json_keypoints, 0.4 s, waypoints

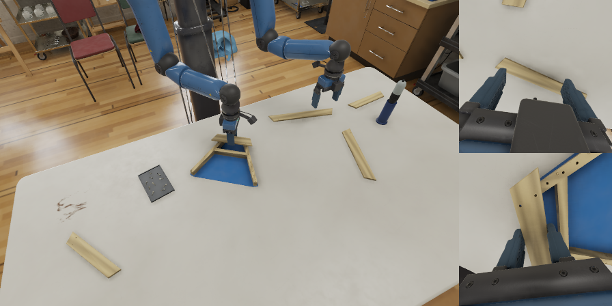R 404 -37 54, 0 -1 -100, 81 -59 0, 38. L 434 383 119, 0 0 -100, 0 -100 0, 94. Base. Camera 1095 -294 832, -61 21 -76, 39 92 -6
{"right": {"points": [404.2, -36.4, 173.6, 380.4, -20.1, 53.5, 427.3, -54.6, 53.7]}, "left": {"points": [433.4, 383.5, 239.4, 433.5, 326.1, 119.6, 433.5, 440.1, 119.3]}, "base": [0.0, 0.0, 0.000]}

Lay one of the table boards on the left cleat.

{"right": {"points": [404.4, -36.5, 170.0, 396.1, -31.2, 50.0, 412.6, -43.2, 50.0]}, "left": {"points": [433.4, 383.3, 239.8, 433.2, 325.9, 120.0, 433.3, 439.9, 119.6]}}
